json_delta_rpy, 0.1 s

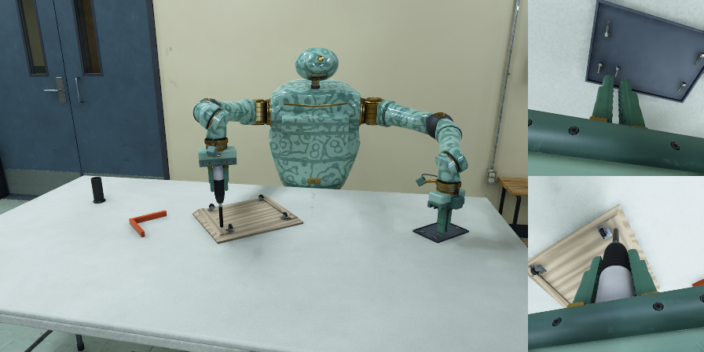R 666 -308 171, 1 0 -100, 27 -96 0, 31. L 644 379 36, 1 0 -100, -58 82 -1, 9. Base. Camera 1825 -62 578, -95 -9 -30, -9 100 -2

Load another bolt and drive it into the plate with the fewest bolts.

{"right": {"position": {"x": 0.0, "y": -0.2, "z": -0.6}, "grip": 0.00}, "left": {"grip": 0.09}}
